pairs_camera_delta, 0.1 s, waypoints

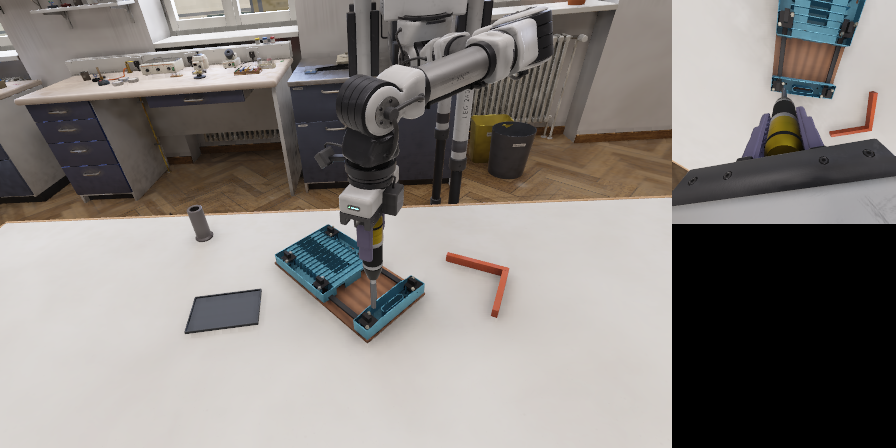R 57 34 574, 7 80 59, 46 -55 69, 33. Base. Camera 573, -8 -81 -58

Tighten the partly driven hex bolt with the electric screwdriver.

position x=-1 y=-1 z=-1 rotation rx=+0.0 ry=-0.2 rz=-0.1 grip=-10 | base forward=+0 left=+0 turn_left=+0.0
